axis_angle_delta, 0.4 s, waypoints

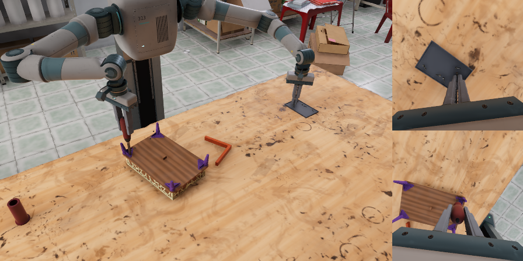R 526 -345 956, -1 2 -100, -94 -34 0, 35. L 574 570 778, -2 2 -100, -71 -71 0, 4. Base. Camera 1458 -644 1684, -66 44 -62, 55 83 0

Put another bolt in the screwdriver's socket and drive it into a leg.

right position: 0.0 0.0 -0.4; rotation: 0.14 -0.99 -0.01 0.1; gripper: 0.0
left position: 0.0 0.0 -0.6; gripper: 0.6
base: 0.0 0.0 0.0
